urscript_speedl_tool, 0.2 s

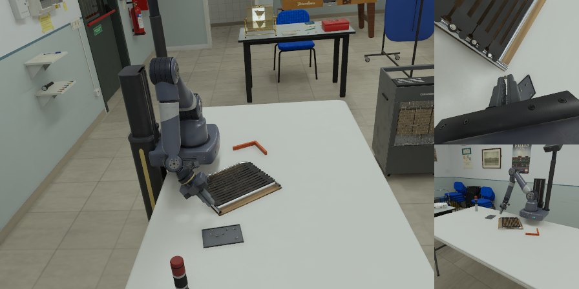R -119 921 1217, 55 83 -11, 83 -56 -4, 6. Base. Camera 986, -5 48 88, 100 10 0

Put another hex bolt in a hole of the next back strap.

speedl(in_tool([0.167, -0.081, -0.040, 0.21, 0.39, 1.38]), a=5)
rq_move(255)
set_base([0.000, 0.000, 0.00])
